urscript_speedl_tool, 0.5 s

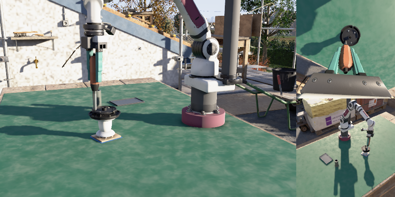R -177 180 1014, -4 100 1, 76 3 -64, 29. Camera 391, 0 24 97, 100 1 0

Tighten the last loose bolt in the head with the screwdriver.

speedl(in_tool([0.000, 0.000, 0.002, 0.00, 0.00, 0.00]), a=5)
rq_move(255)
